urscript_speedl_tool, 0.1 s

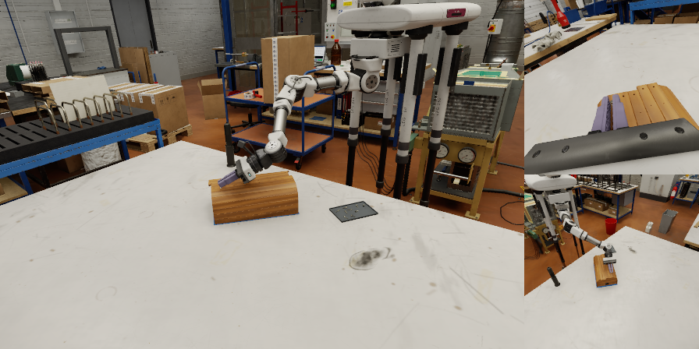R -172 520 1053, -89 44 -14, -16 0 99, 6. Base. Camera 661, -2 42 90, 100 5 0

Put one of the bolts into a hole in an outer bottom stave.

speedl(in_tool([0.024, -0.001, 0.058, 0.00, 0.00, 0.00]), a=5)
rq_move(255)
set_base([0.000, 0.000, 0.00])
